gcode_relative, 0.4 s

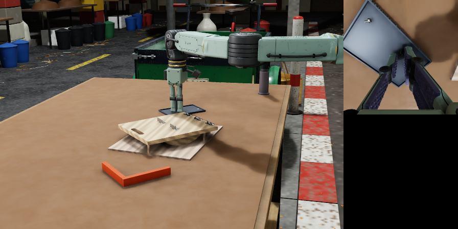R 829 -102 25, 0 0 -100, 7 100 0, 12. Base. Camera 386 1511 483, 27 -92 -28, -96 -27 -2

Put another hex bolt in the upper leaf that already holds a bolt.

G91 G1 X-0.2 Y0.0 Z-5.0
